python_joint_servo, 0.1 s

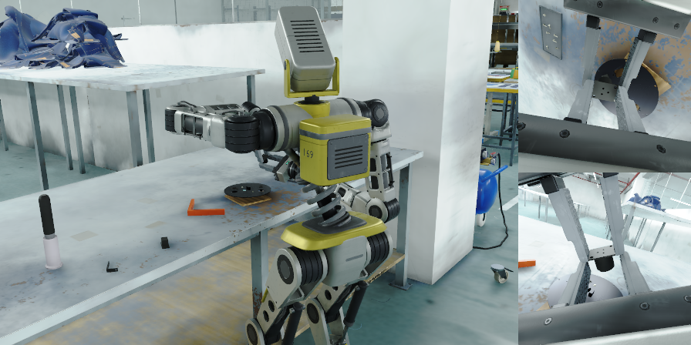R joints -14 5 -15 121 -157 13 -49, 464 -95 157, 93 35 8, 27 -83 48, 41. L joints 91 16 -93 98 -105 61 -73, 463 -82 180, 30 -40 -87, -27 83 -48, 30. Torso joints 377. Base. Camera -1167 861 649, 84 -47 -27, -50 -87 -3
right.servo_j([-0.238, 0.087, -0.254, 2.115, -2.746, 0.227, -0.859])
right.gripper.move(0.041)
left.servo_j([1.592, 0.275, -1.629, 1.711, -1.834, 1.070, -1.269])
left.gripper.move(0.030)
torso.move(0.377)
base.move(0.000, 0.000, 0.000)

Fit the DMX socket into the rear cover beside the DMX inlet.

right.servo_j([-0.278, 0.103, -0.247, 2.150, -2.742, 0.228, -0.861])
left.servo_j([1.593, 0.284, -1.618, 1.708, -1.817, 1.088, -1.223])
left.gripper.move(0.000)
